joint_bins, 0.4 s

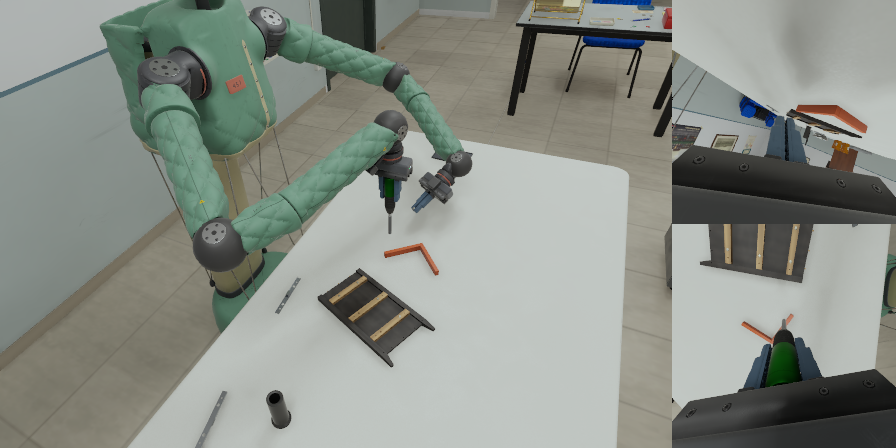R joints 66 40 -69 114 74 -102 -21, 698 -114 271, 0 -1 -100, -100 0 0, 31. L joints 55 41 -78 86 127 -70 97, 711 88 78, -43 -76 -49, 90 -41 -17, 2. Torso joints 768. Camera 1070 -1028 1011, -40 65 -65, 88 46 -8

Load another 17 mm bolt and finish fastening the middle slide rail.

128 128 128 128 128 128 128 0 115 102 141 114 148 129 105 1 128
